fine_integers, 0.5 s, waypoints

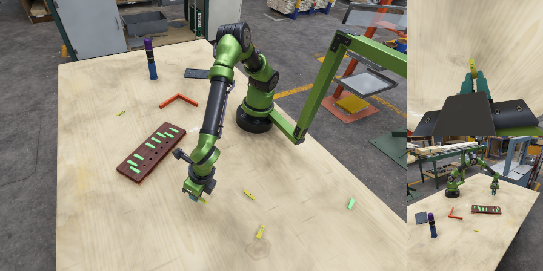R 395 260 808, 8 -11 -99, 82 57 0, 12. Camera 520 583 1430, -29 -63 -72, -91 41 1
39512,26028,80777,14070,26740,-919,1163

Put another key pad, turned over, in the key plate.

42110,17180,83777,11474,21821,-4352,942
